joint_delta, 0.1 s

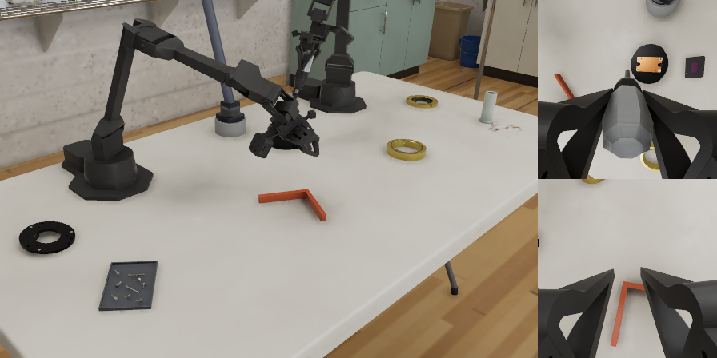R joints 26 20 88 36 54 115, 480 -158 136, 11 59 -80, 96 -26 -6, 30. L joints 61 6 80 11 82 -95, 239 72 247, -7 -28 -96, -43 88 -23, 33. Camera 1310 -1138 703, -63 63 -45, 70 71 2

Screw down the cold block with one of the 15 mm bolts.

R456511490472513527500 L562499492453557486496
